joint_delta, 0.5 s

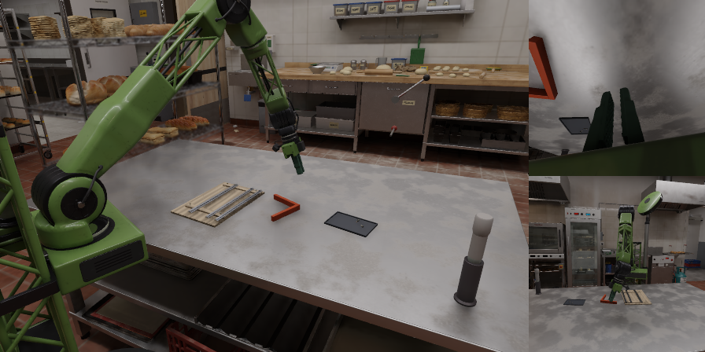R joints -4 46 107 -43 28 104, 868 -23 74, 13 -31 -94, 88 47 -3, 12. Torso joints 622. Base. Camera -80 -921 601, 60 71 -38, 76 -65 -3

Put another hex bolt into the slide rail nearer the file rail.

R532506475648530267500 B500500500
